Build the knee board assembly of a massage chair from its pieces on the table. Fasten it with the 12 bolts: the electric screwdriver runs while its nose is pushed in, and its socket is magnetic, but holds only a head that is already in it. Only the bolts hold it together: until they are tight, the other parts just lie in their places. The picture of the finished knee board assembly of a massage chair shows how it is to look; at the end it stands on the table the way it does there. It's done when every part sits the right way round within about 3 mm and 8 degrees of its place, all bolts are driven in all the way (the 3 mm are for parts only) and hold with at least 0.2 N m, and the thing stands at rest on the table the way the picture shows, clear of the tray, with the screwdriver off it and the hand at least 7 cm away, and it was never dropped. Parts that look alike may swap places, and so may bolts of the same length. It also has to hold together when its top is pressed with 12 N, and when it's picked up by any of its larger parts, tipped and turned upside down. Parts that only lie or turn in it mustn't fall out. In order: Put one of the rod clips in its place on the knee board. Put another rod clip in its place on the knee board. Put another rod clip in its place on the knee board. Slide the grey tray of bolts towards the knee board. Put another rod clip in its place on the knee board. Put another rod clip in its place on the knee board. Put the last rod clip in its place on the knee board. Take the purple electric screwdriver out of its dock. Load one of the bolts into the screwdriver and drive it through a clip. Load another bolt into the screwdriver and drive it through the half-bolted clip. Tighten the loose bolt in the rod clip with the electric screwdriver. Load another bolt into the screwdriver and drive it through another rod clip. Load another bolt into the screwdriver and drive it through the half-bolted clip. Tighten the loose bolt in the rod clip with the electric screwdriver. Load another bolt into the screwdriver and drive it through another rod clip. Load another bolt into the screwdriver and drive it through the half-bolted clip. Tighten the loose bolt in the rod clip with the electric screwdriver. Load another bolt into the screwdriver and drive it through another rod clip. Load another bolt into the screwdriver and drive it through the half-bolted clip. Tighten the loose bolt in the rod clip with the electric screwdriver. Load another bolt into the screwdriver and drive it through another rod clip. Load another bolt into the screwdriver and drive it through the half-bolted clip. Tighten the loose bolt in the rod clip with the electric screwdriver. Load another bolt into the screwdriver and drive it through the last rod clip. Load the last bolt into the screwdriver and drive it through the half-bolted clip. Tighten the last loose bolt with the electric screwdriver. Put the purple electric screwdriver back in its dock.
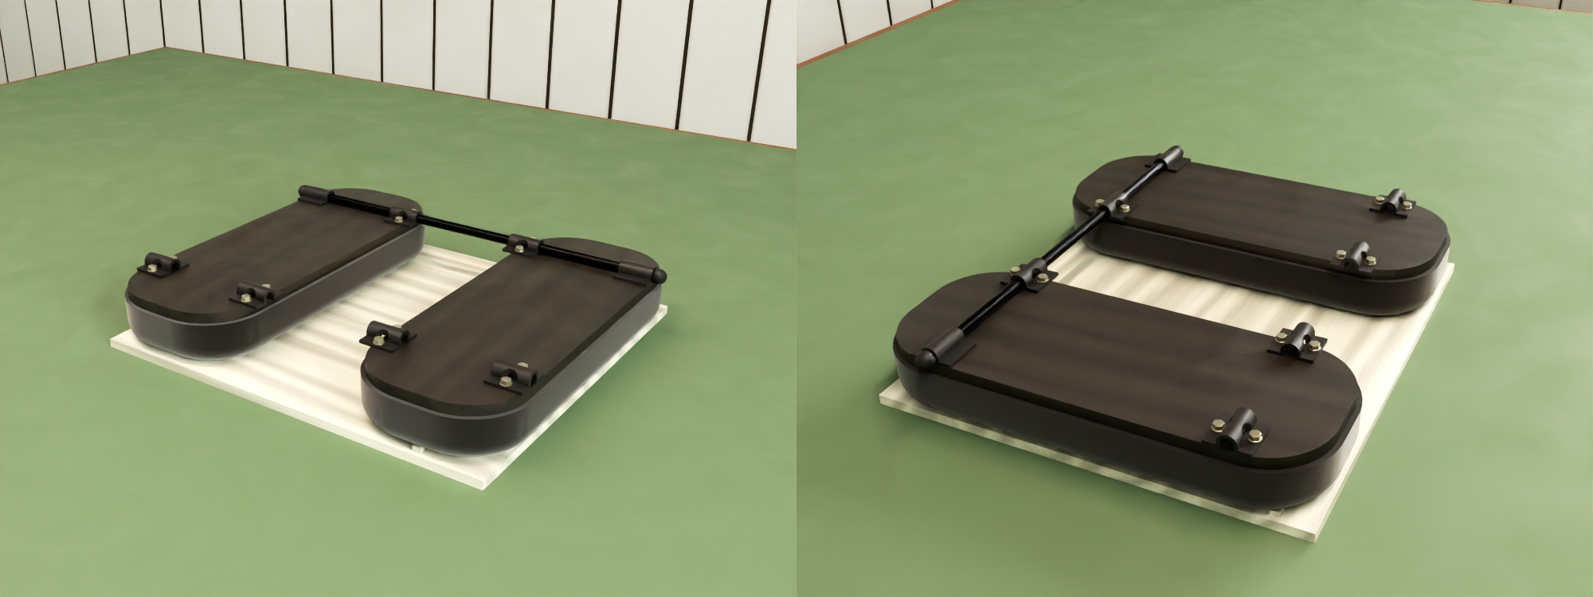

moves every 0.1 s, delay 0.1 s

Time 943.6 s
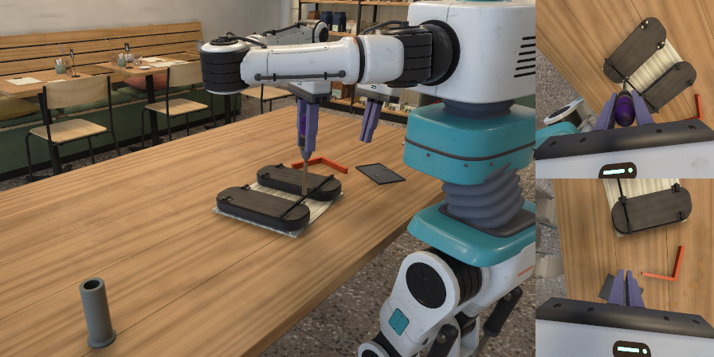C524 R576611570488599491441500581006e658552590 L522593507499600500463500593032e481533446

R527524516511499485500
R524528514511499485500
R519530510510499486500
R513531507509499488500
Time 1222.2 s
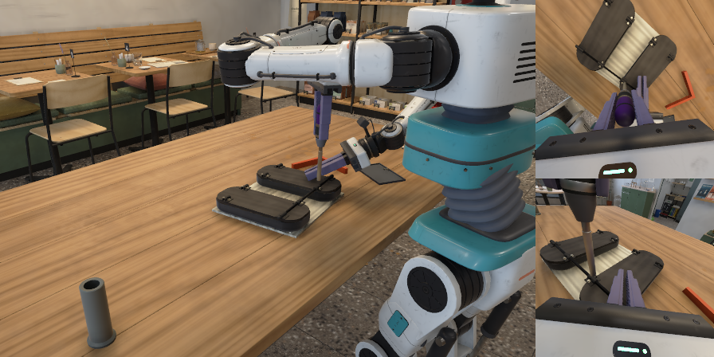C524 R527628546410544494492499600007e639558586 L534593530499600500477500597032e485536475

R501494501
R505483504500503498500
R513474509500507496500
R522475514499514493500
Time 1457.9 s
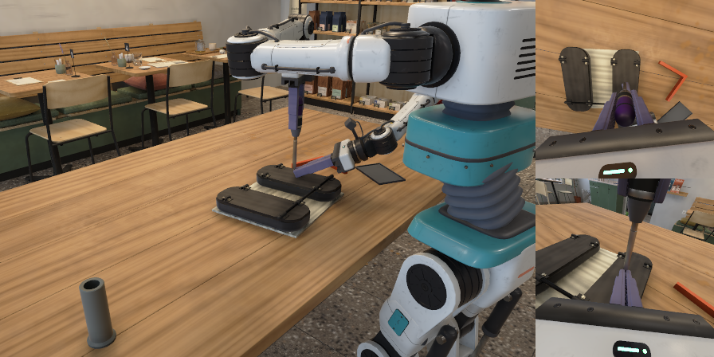C524 R519628551412544517519499598002e631564580 L518593551498600500536501593032e489534483

L500499499501492499500
L500499498501490499500
L500499498500491499500
L499499499499498499500
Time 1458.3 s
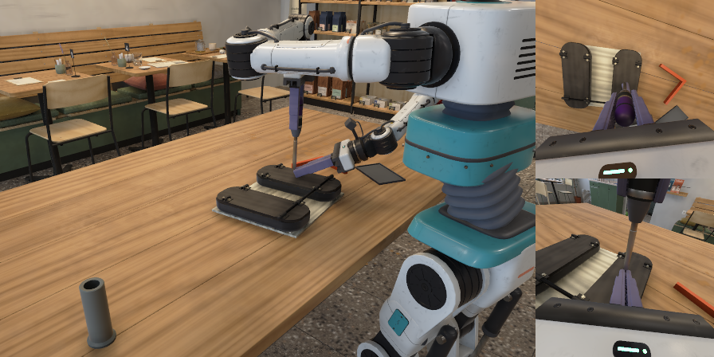C524 R519628551412544517518499598002e631564580 L518593550498600501525500597032e488534482

L498499500499507499500
L498499501499514500500
L498499502499517501500
L499499501500515501500
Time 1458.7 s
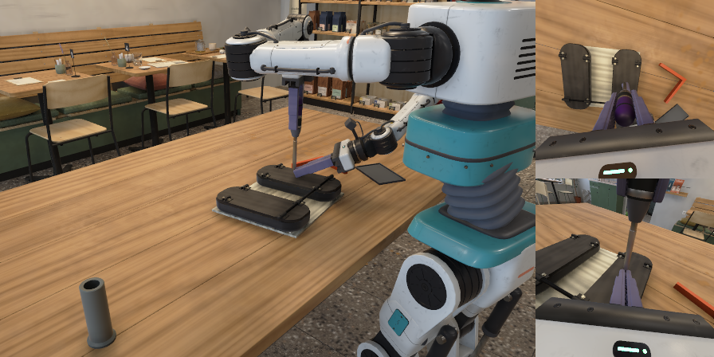C524 R519628551412544517519499598002e631564580 L518593551499600500537500593032e489534483

L501499500500511501500
L501499500500500500500
L501499500500491500500
L500499500500491500500
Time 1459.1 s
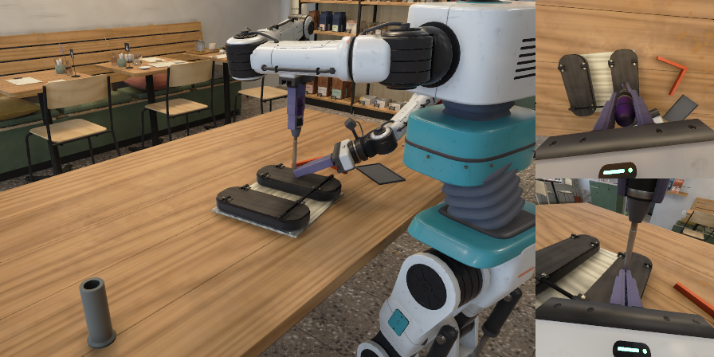C524 R519628551412544517519499598002e631564580 L518593551498600500545500589032e489534483

hold
hold
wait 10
R502507501499501498515
R502507501499501498507
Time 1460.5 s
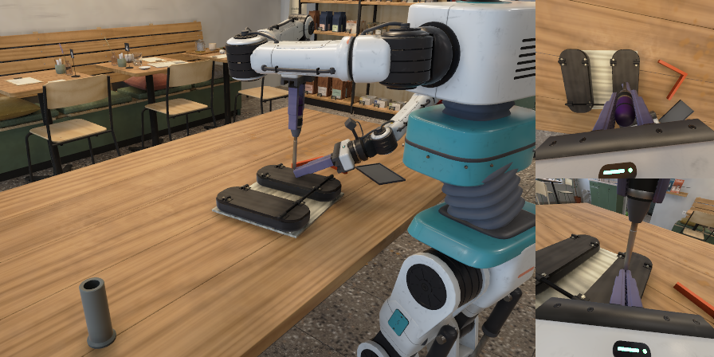C524 R519628551412544517519499598002e631564580 L518593551498600500540500592032e489534483

hold
hold
hold
hold
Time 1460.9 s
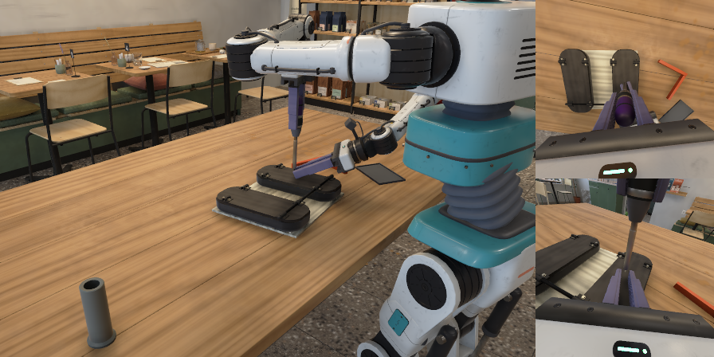C524 R519628551412544517519500598007e631564580 L518592551498600500540500592032e489534483

hold
L500500500
hold
hold
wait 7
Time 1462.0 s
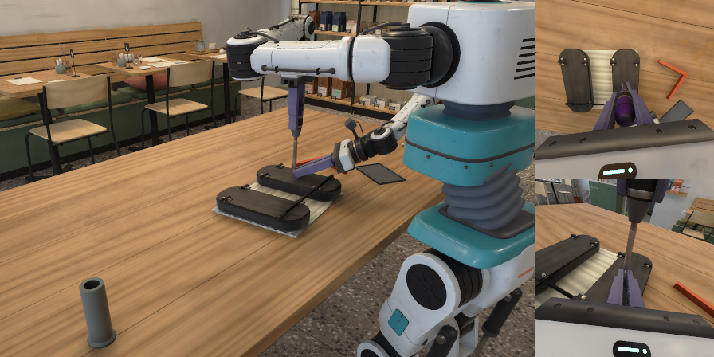C524 R519628551412544517519500598007e631564580 L518592551498600500540500592032e489534483

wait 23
L499497501
L499490501
L497486506
L492489518
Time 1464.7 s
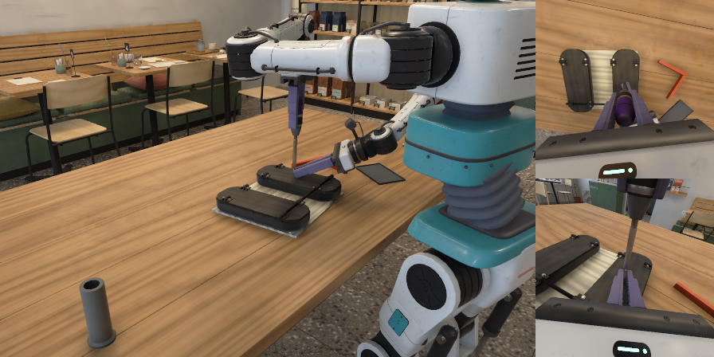C524 R519628551412544517519500598007e631564580 L518590551498600500540500592032e489533484

L486495528
L484500531
L485503529
L487506525
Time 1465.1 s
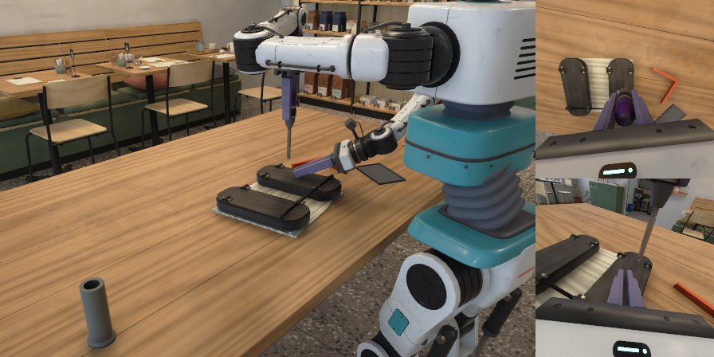C524 R519628551412544517519500598007e631564580 L512588562499600500540501592032e494532492

L490508519
L494510511
L497509505
hold
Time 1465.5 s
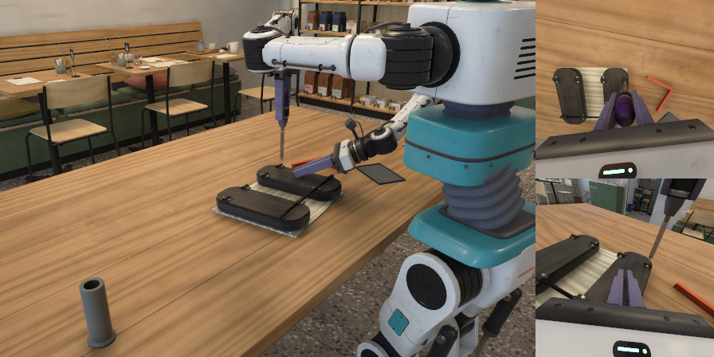C524 R519628551412544517519500598007e631564580 L509592569498600500540500592032e497533496

L500501500
hold
hold
hold
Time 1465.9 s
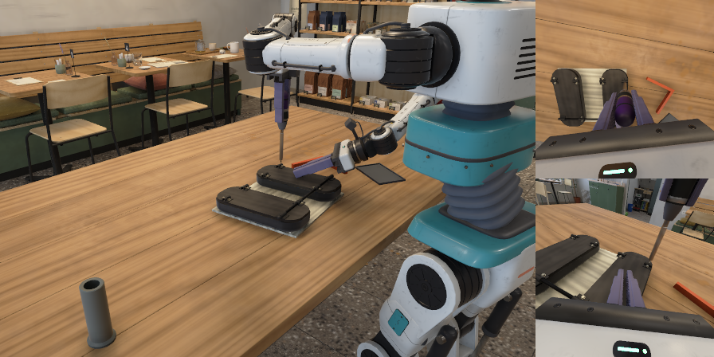C524 R519628551412544517519500598007e631564580 L509593569498600500540500592032e497533496

hold
hold
hold
hold
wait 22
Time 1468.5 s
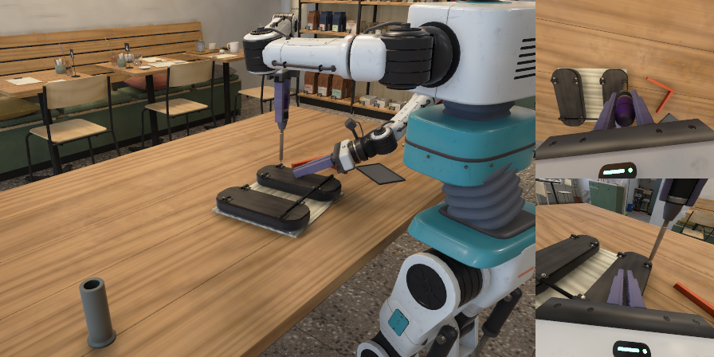C524 R519628551412544517519500598007e631564580 L509593569498600500540500592032e497533496

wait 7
L497501502
L493503504
L493505504
L494506503
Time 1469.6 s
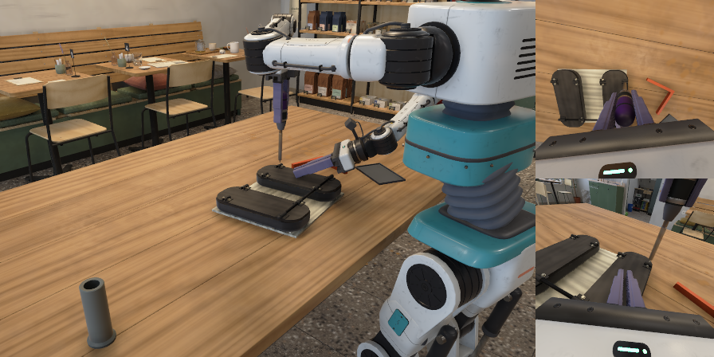C524 R519628551412544517519500598007e631564580 L507594570498600500540500592032e497534497

L496506502
L498504502
L500502501
L500502500
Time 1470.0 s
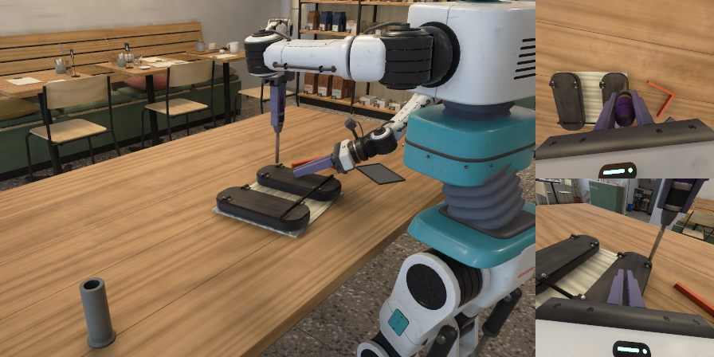C524 R519628551412544517519500598007e631564580 L506596571498600500540500592032e497535497

L499502500
L499502500
hold
hold
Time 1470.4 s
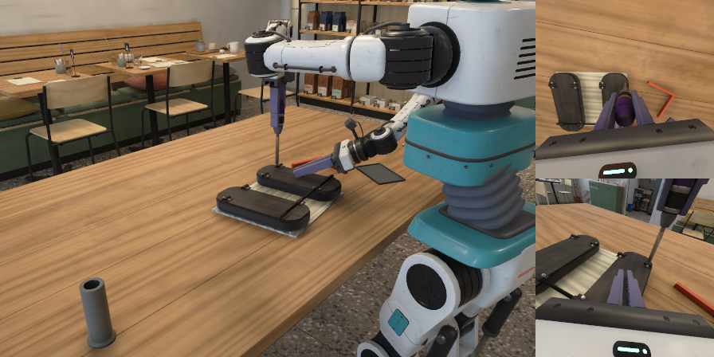C524 R519628551412544517519500598007e631564580 L506597571498600500540500592032e497535497

L500500500
hold
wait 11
L499500501
L499501501
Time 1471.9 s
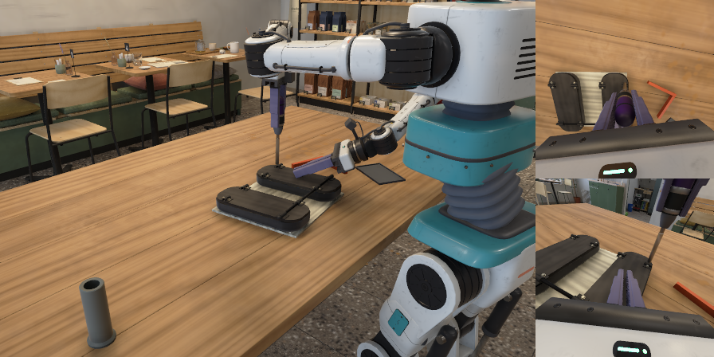C524 R519628551412544517519500598007e631564580 L506597571498600500540500592032e497535497

L500502500
L501502501
L501502502
L500502502
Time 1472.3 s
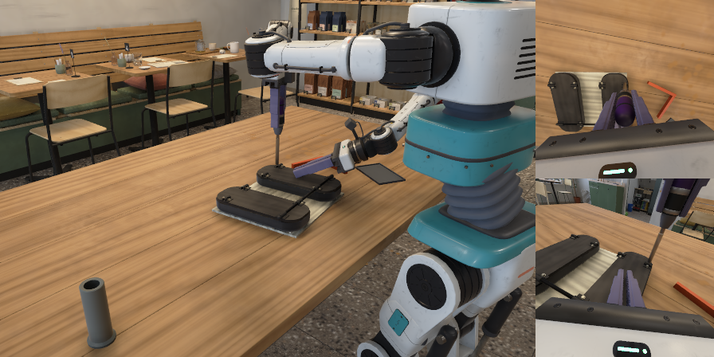C524 R519628551412544517519499598007e631564580 L506597571498600500540500592032e498535497

L498501501
L497501500
L496501500
L498501499
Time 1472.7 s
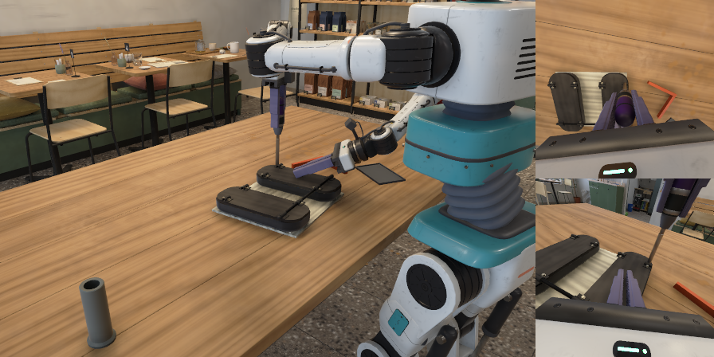C524 R519628551412544517519500598007e631564580 L506598571499600500540501592032e498536497

L500501499
L501501499
L501501499
L501501500
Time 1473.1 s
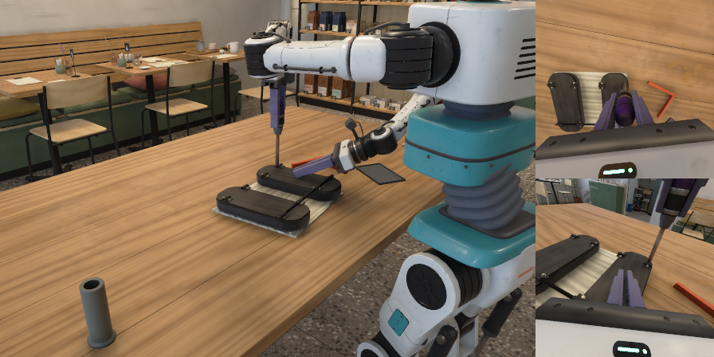C524 R519628551412544517519500598007e631564580 L506598571498600501540500592032e497536496

L501501501
L501501503
L500501504
L500501502
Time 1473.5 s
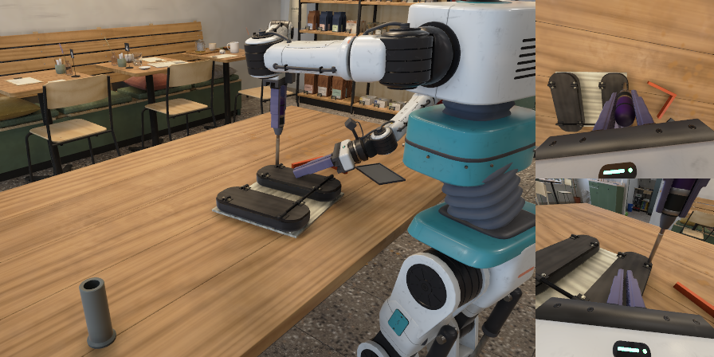C524 R519628551412544517519499598007e631564580 L506598571498600500540501592032e498536498

L498501500
hold
hold
hold
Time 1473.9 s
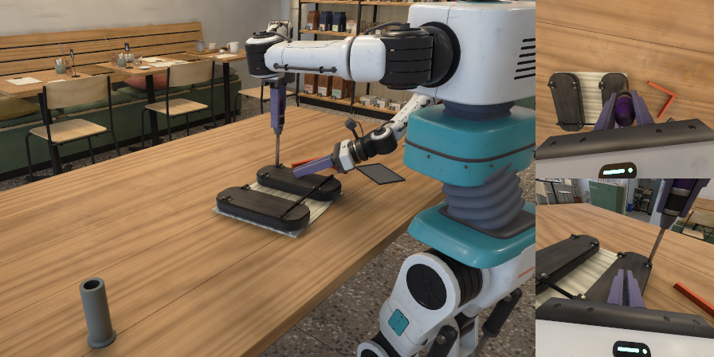C524 R519628551412544517519500598007e631564580 L506598571499600500540501592032e498536497

hold
hold
hold
hold
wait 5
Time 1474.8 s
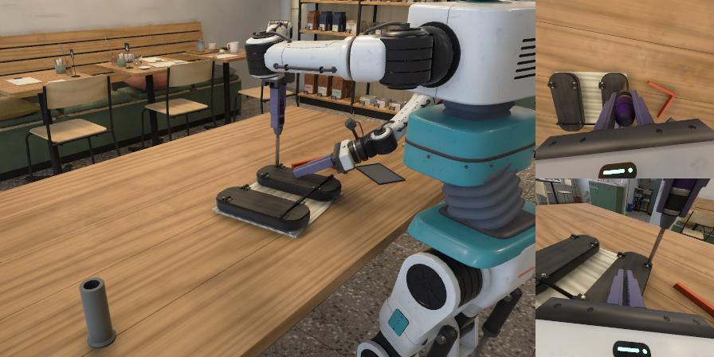C524 R519628551412544517519500598007e631564580 L506598571499600500540501592032e498536497

hold
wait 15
L500503501
L500504501e499498499
L500505501
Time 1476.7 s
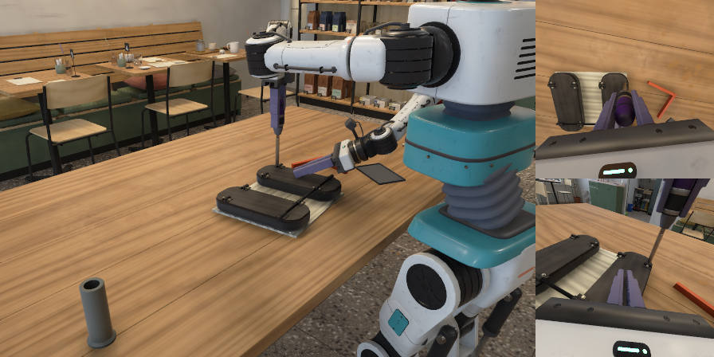C524 R519628551412544517519499598007e631564580 L506598571498600500540501592032e498535497

L499505501
hold
hold
hold
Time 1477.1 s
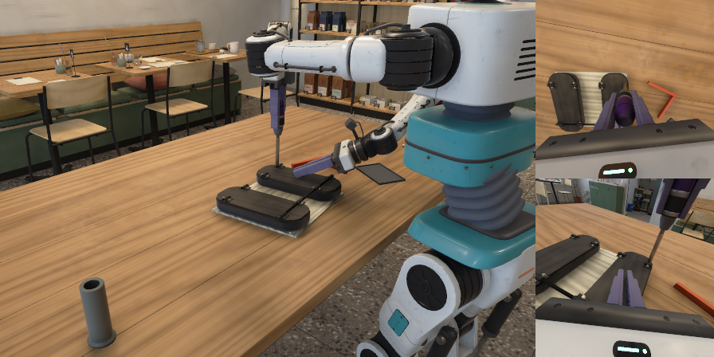C524 R519628551412544517519500598007e631564580 L506598571499600500540501592032e498535497

L500504501
L500505501
hold
hold
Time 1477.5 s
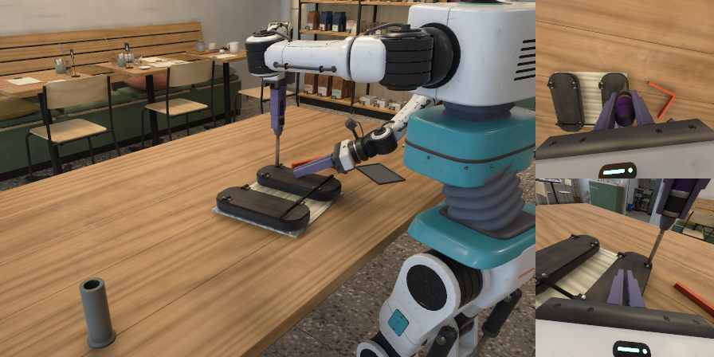C524 R519628551412544517519500598007e631564580 L506598571498600500540501592032e498535497

hold
hold
L499505500
hold
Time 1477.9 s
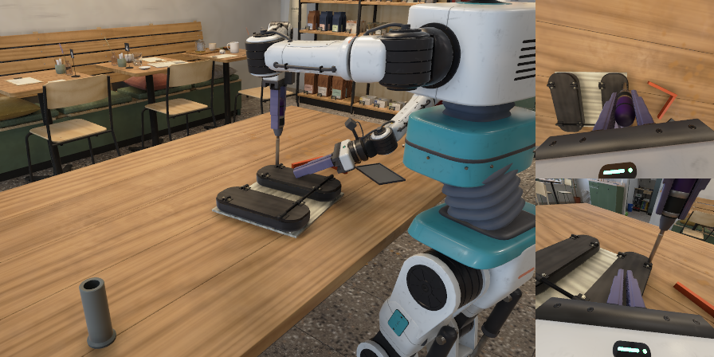C524 R519628551412544517519500598007e631564580 L506598571498600500540501592032e498535497

hold
hold
hold
L500505501
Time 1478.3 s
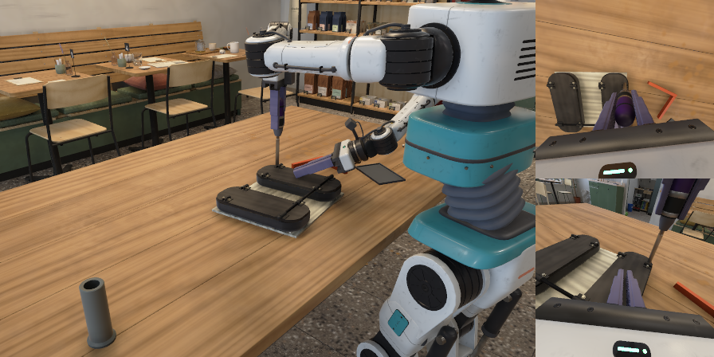C524 R519628551412544517519500598007e631564580 L506599571498600500540500592032e497535497

hold
hold
hold
L499505500
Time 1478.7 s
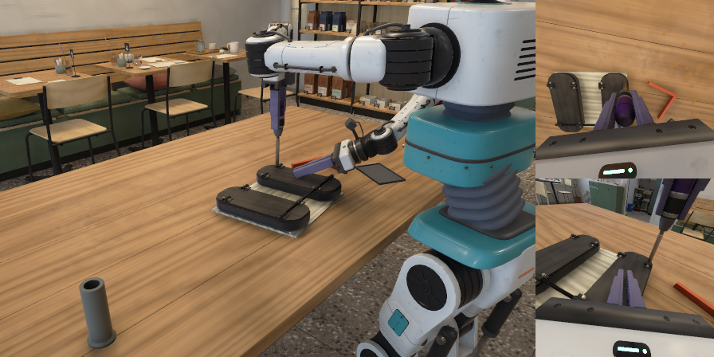C524 R519628551412544517519500598007e631564580 L506599571498600500540501592032e498535497

hold
L500505500
hold
hold
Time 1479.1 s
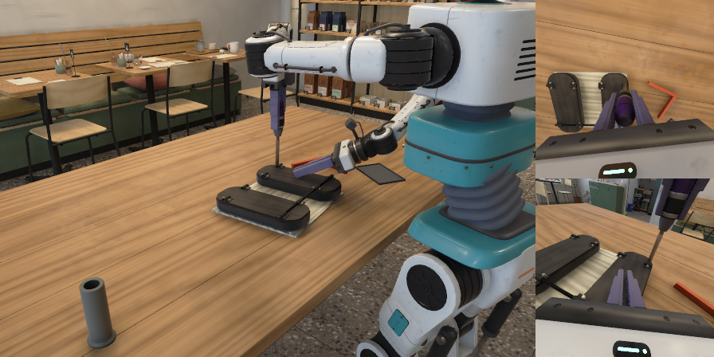C524 R519628551412544517519500598007e631564580 L506599571498600500539500592032e497536497

hold
hold
L499505500
hold
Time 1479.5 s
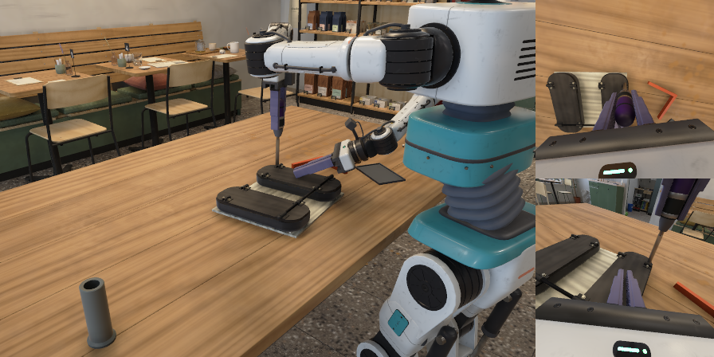C524 R519628551412544517519500598007e631564580 L506599571498600500539500592032e497536497

hold
L500505500
hold
hold
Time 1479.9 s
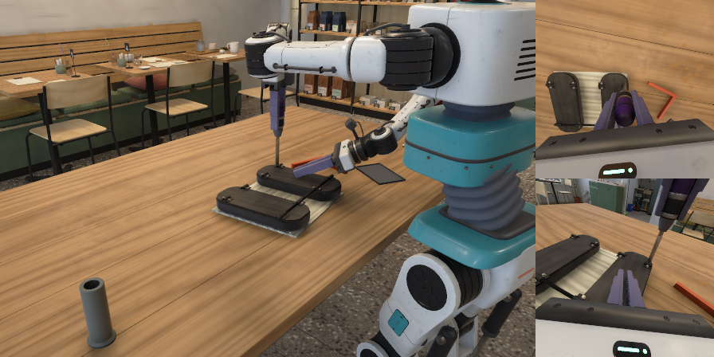C524 R519628551412544517519500598007e631564580 L506599571499600501539500592032e497536497

hold
hold
hold
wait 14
L500498500
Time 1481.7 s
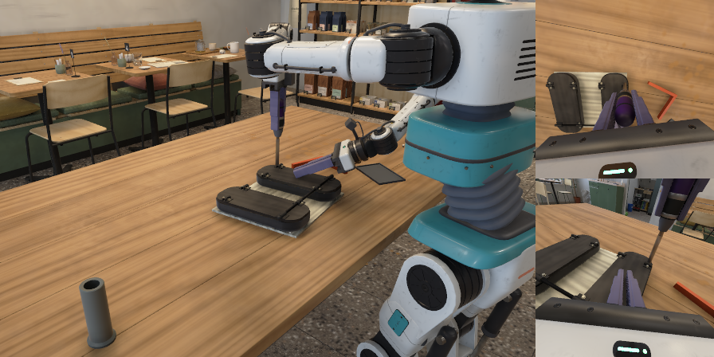C524 R519628551412544517519500598007e631564580 L506599571498600501539500592032e497536497

L501490500
L506488497
L512485494
L513489493
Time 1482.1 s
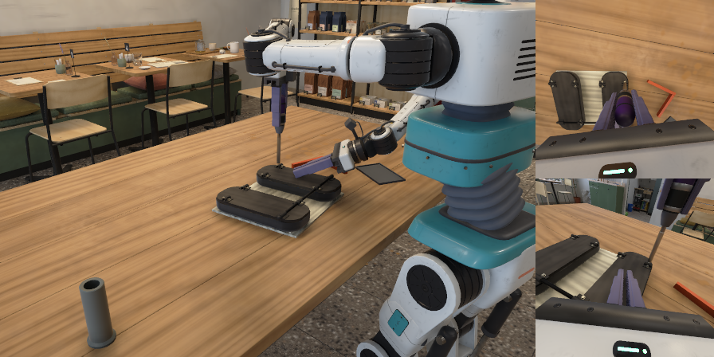C524 R519628551412544517519500598007e631564580 L508595569498600501540500592032e497534496

L509493495
L505497497
hold
hold
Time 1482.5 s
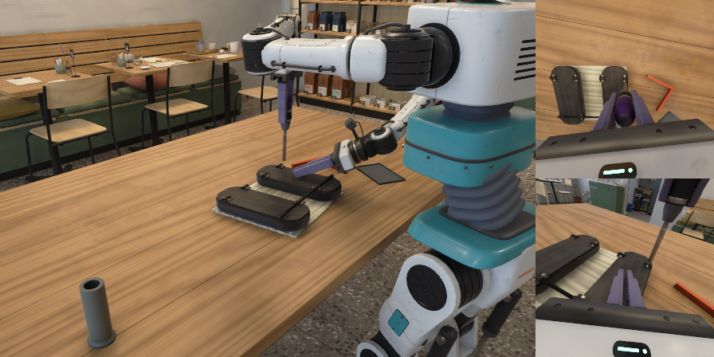C524 R519628551412544517519500598007e631564580 L511593568498600501540500592032e496533495

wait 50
L499501501
L497504502500501499500
L496506502500502499500
L497506501
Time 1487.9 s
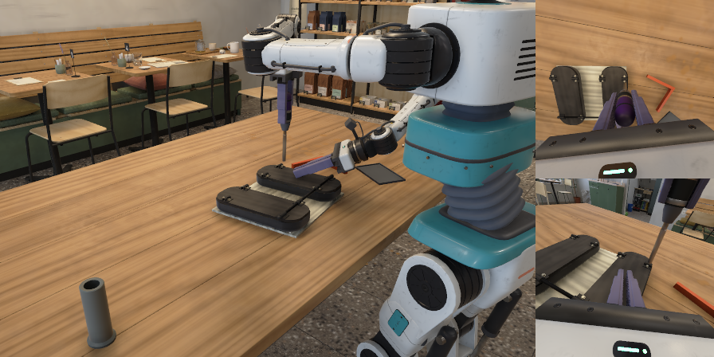C524 R519628551412544517519500598007e631564580 L510594568499600500541500591032e496534495

L499506501
L500505500
L500505500
L499504500
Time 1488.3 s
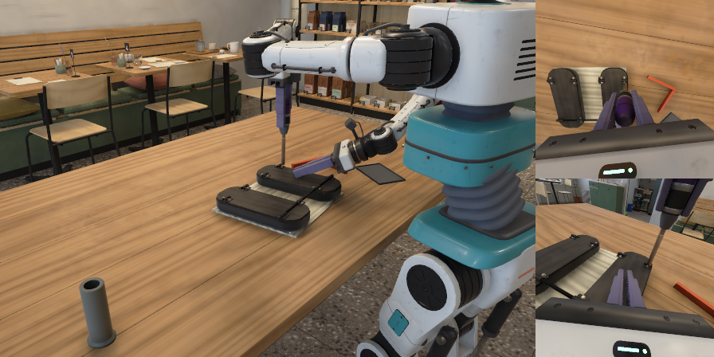C524 R519628551412544517519500598007e631564580 L510597568499600501541500591032e496536495

L499503500
L498502501
L497502501
L497502501
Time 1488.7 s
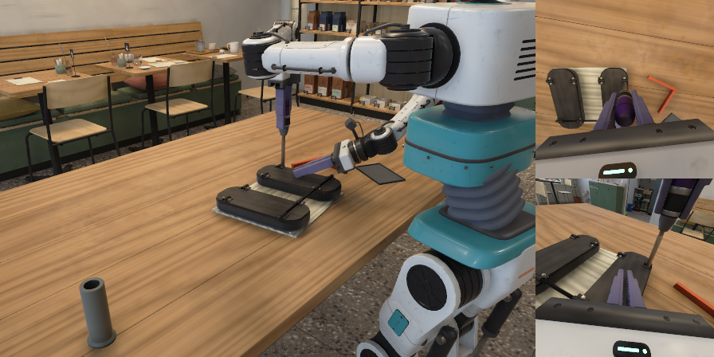C524 R519628551412544517519500598007e631564580 L510597568499600501541500591032e496536495

L498502501500498501500
L499502499500495501500
L499502498500491501500
L500502497500489500500
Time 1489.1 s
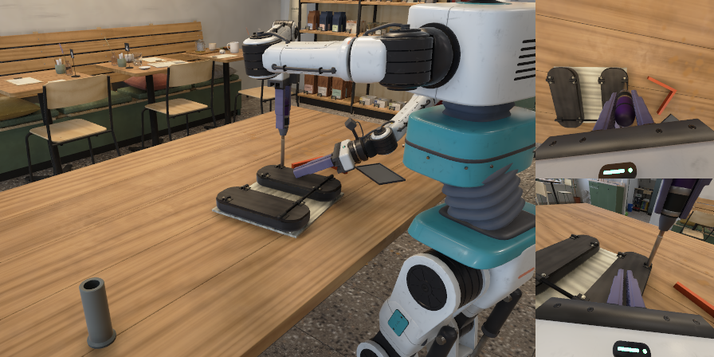C524 R519628551412544517519500598007e631564580 L509597568499600501537500593032e496536495

hold
L501501500499503500500
L501501502499511500500
L500501503499516500500
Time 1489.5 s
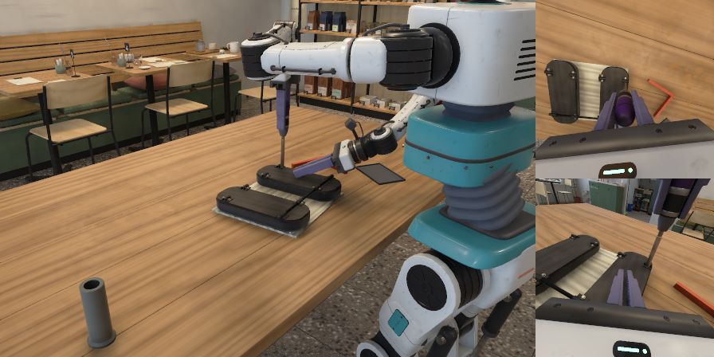C524 R519628551412544517519500598007e631564580 L510598568499600501534500594032e496536495

L500501503500517500500e501496502
L500499501500514500500
L500499500501506499500
L499500500501494499500
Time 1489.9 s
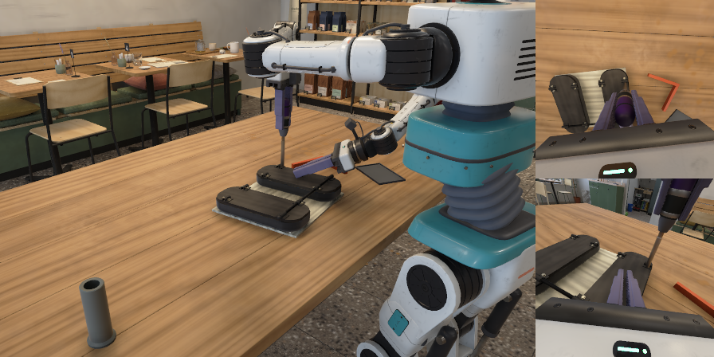C524 R519628551412544517519500598007e631564580 L510598568498600500553501585032e496535495

L499500500500490499500
L500500501500494500500
hold
hold
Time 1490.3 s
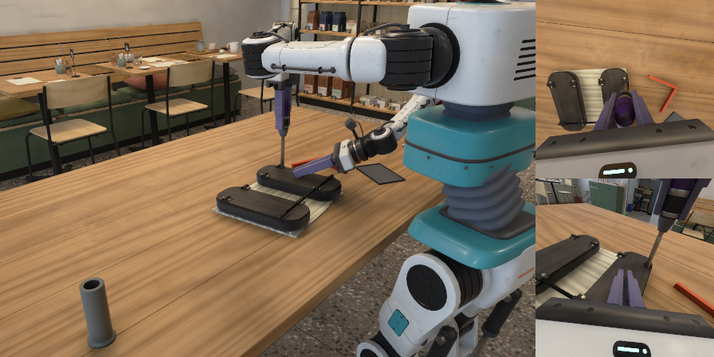C524 R519628551412544517519500598007e631564580 L510598568499600500545500589032e496536495

hold
hold
hold
hold
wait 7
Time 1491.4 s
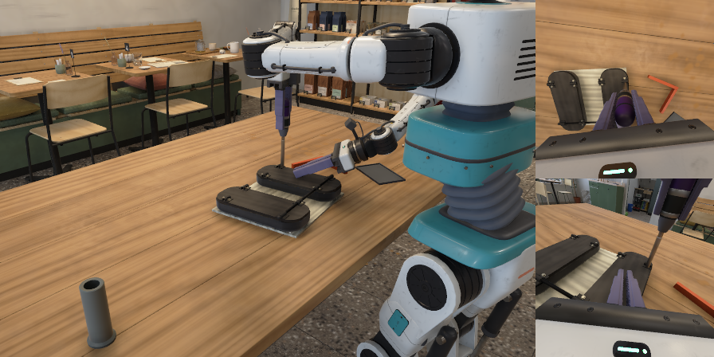C524 R519628551412544517519500598007e631564580 L510598568499600500545500589032e496536495

L499502500
L499504500
L499505501
L499506501
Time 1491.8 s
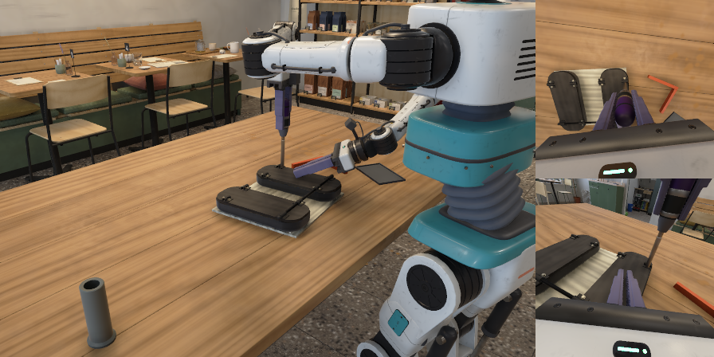C524 R519628551412544517519500598007e631564580 L509598568499600501545500589032e496536495

hold
L499505500
hold
hold
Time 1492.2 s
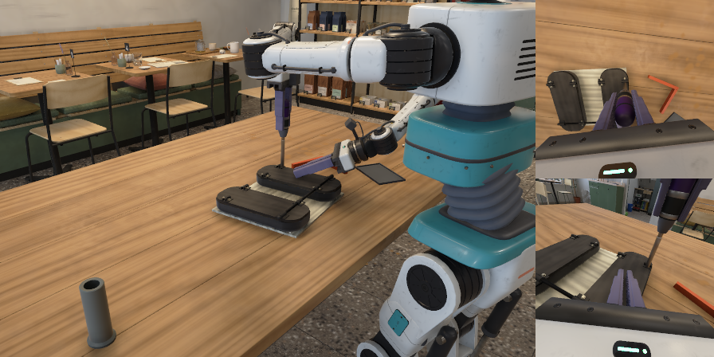C524 R519628551412544517519500598007e631564580 L510599568499600500545500589032e496536495

hold
hold
L499505501
hold
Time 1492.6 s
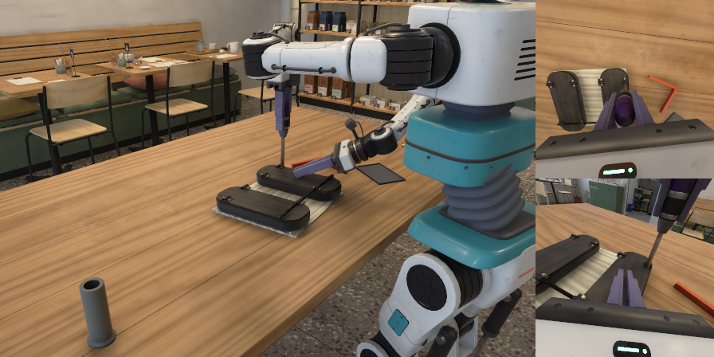C524 R519628551412544517519500598007e631564580 L509599568499600501545500589032e496536495

hold
L499505500
hold
L500505500
